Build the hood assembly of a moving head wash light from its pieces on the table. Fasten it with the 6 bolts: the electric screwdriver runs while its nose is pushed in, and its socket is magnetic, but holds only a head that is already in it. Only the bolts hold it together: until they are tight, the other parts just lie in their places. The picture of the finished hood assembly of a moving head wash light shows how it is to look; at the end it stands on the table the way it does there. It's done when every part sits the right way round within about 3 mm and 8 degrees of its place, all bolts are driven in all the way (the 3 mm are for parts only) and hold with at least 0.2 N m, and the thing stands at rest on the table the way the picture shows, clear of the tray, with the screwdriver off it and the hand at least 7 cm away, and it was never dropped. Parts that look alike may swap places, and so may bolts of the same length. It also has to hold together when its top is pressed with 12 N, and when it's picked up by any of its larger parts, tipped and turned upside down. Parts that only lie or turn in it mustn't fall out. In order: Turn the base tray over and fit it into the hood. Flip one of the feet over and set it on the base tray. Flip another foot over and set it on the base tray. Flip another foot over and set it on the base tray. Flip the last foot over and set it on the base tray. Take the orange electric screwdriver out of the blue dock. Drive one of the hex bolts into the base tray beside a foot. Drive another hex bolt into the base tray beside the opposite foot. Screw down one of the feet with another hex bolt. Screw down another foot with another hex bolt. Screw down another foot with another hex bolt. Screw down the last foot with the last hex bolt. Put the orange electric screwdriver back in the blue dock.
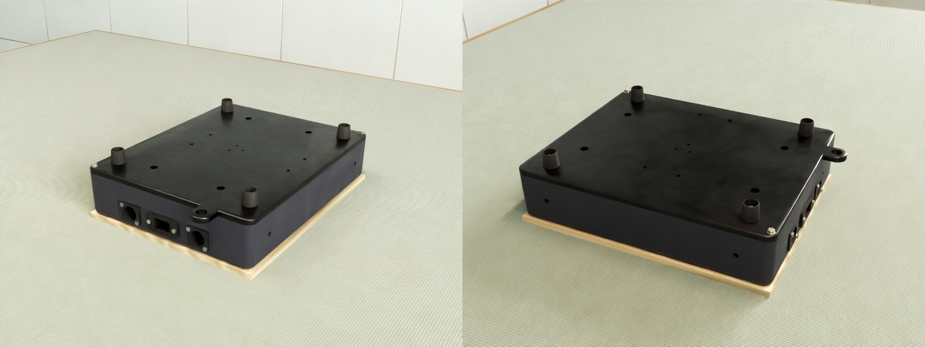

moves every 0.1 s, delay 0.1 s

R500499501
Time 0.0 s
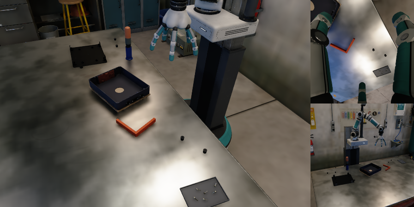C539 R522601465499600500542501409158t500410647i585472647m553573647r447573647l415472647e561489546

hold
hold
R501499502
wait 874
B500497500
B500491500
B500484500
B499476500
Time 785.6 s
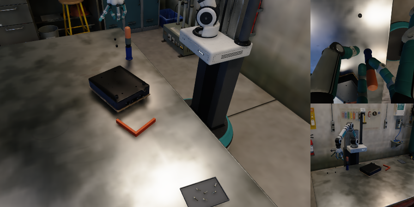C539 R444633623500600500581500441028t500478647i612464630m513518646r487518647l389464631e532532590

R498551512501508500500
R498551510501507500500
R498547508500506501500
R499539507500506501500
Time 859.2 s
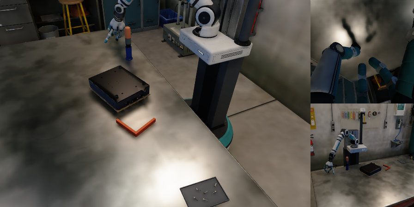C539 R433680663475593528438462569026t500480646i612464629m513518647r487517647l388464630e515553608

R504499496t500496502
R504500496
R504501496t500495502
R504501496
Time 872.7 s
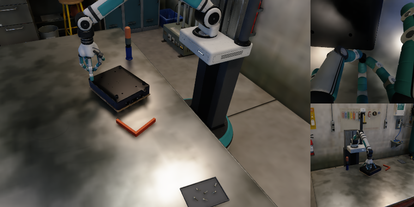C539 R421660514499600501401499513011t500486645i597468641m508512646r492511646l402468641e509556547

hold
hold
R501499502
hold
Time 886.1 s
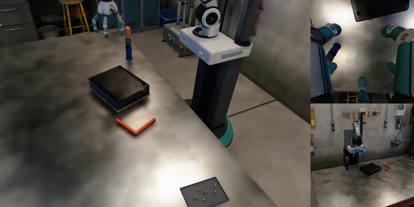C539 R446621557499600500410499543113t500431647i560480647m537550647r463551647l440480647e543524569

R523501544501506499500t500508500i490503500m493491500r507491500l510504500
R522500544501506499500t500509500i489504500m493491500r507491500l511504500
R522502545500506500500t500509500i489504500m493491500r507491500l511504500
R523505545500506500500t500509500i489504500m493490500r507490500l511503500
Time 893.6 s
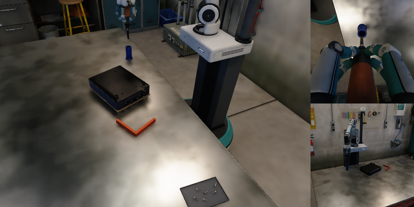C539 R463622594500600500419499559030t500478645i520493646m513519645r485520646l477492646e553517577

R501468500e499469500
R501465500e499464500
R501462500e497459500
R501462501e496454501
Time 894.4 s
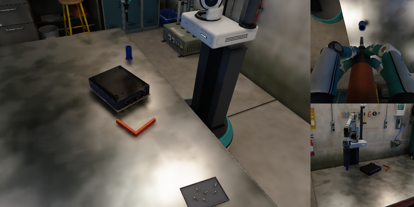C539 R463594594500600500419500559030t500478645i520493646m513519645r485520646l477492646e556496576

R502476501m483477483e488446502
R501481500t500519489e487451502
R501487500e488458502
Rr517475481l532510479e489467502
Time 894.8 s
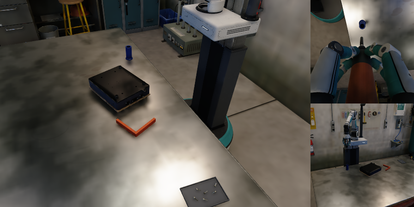C539 R463585594500600500419500559030t500478645i520493646m513518645r485520646l477492646e555484577

Re491477502
hold
hold
Ri468511477
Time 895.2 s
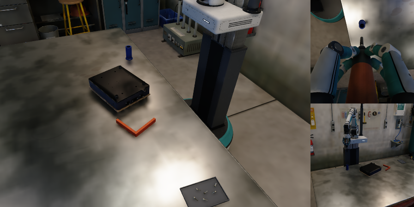C539 R463585594500600500419500559030t500478645i520493646m513518645r485520646l476493646e553478577

hold
B500502500
B500508500
B500519500
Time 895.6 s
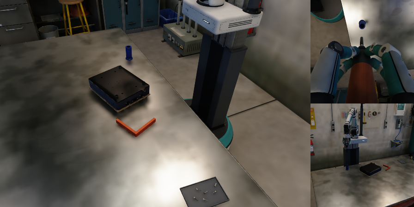C539 R463585594500600500419500559030t500478645i520493646m513518645r485520646l476493646e553479577

B500531500
Rm483478483 B501541500
Rl532509478 B501550500
B501557501
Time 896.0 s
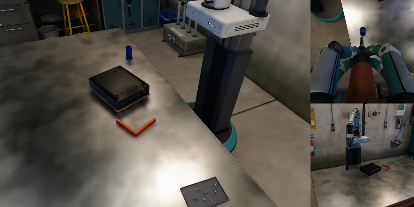C539 R469585581500600500419500559030t500478645i520493646m513519645r485520646l476493646e558478566

B500561501
B500564500
B500564500
B501563500
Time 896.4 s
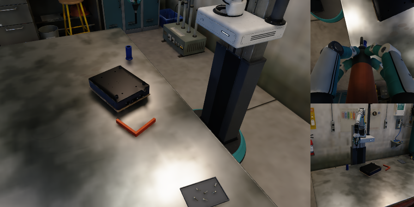C539 R479585556500600500419500559030t500478645i520493646m513519645r485520646l476493646e568479543

B501559501
B501554500
B500546500
B500537500
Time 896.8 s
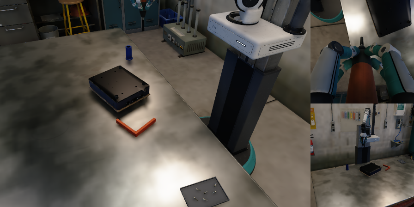C539 R489585533500600501419499559030t500478645i520493646m513519645r485520646l476493646e579479519

B500526501
B500514500
hold
hold
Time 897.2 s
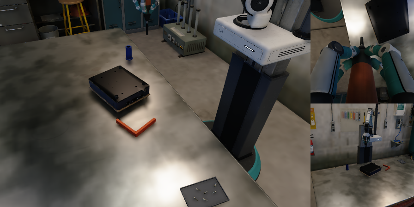C539 R493585525500600501419499559030t500478645i520493646m513519645r485520646l476493646e583479508

hold
hold
hold
hold
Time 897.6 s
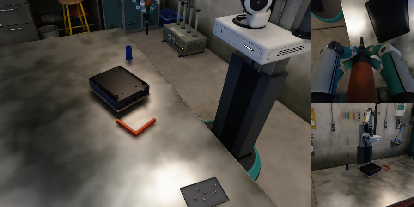C539 R493585525500600500419500559030t500478645i520493646m513519645r485520646l476493646e583479509

hold
hold
Rm483478484
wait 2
R502499498
R504501490
R507502480
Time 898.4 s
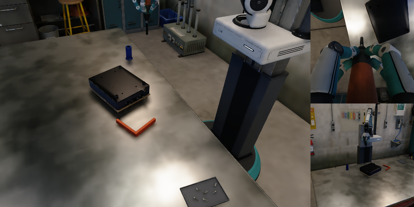C539 R493585524500600500419499559030t500478645i520494646m513519646r485520646l476493646e584478508

R508503475
R508503474
R509504473
R511504469
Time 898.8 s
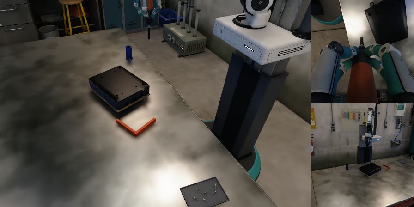C539 R496588514499600501419499559030t500478645i520494646m513519646r485520646l476492646e587478506

R512506460
R514507452
R515508449m484478484l533511478
R515508449
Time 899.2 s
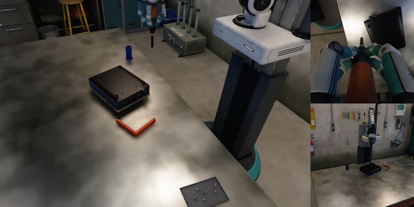C539 R500591498499600501419499559030t500478645i520494646m513518646r486520646l477492646e589477503

R515509450
R515509450
R515510451
R515511451m483479484
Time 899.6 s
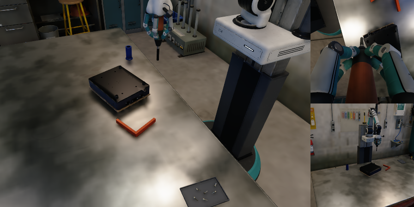C539 R507596474499600501419499559030t500478645i520494646m513518646r486520646l477492646e589477498

R515511451
R515509451r516474481l532511477
R516509452
R517509452
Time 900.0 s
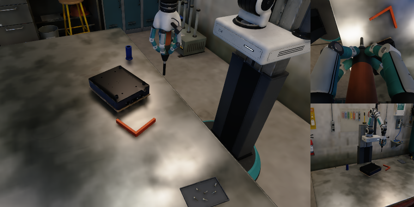C539 R514601452499600501419499559030t500478645i520494646m513518646r486520646l477492646e586479492

R516508452
R515507452
R514508452i468510476r515474481
R514509451
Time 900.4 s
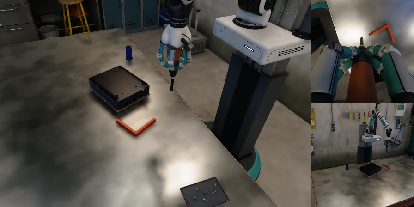C539 R520605431499600501419499559030t500478645i520494646m513518646r486520646l477492646e582482482

R514510451
R514510451l532512477
R514509451
R514509451499501500500i468509477
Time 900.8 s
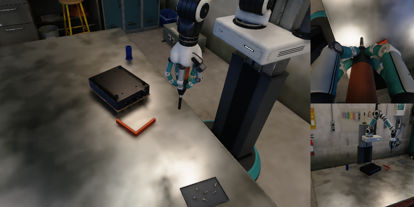C539 R526610412499600501419499559030t500478645i520494646m513518645r485520646l477492646e580485473

R514509451
R514509452
R515508452r515473481
R516508453
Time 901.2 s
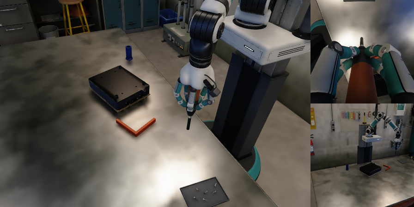C539 R533615388499600500420499560030t500478645i520494646m513518645r486520646l477492646e578495457

R516508452
R514507453
R512506459
R510505467
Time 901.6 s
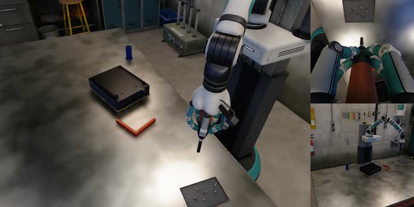C539 R539620367499600500420499560030t500478645i520494646m513518645r485520646l477492646e578505445

R509503473
R508502476
R507503477t500518490l532513477
R506503479
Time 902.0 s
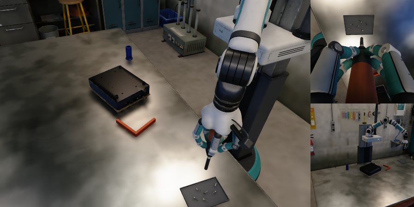C539 R543622355499600500420499560030t500478645i520494646m513518645r485520646l477492646e579513438

R504501488
R502498497
hold
Ri468509477
